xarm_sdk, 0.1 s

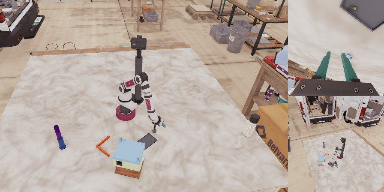R -25 348 53, -57 5 -82, 17 -97 -18, 36. Camera 1042 869 1292, -65 -43 -63, -57 82 3
arm.set_servo_cartesian([-25.3, 347.5, 52.6, -167.4, 32.9, 17.1])
arm.set_gripper_position(385)

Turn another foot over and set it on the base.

arm.set_servo_cartesian([-47.0, 321.1, 58.8, -172.5, 41.2, 16.7])
